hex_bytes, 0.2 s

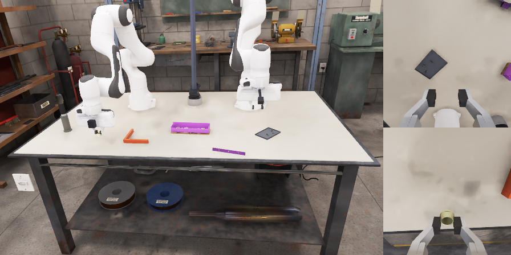R -506 606 1271, 0 100 0, 98 0 -20, 19. L 292 503 1253, 0 100 1, -99 0 10, 34. Camera 674, -2 43 90, 100 5 0

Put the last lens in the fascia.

89B9A5709800800800FEB800801800800800800924
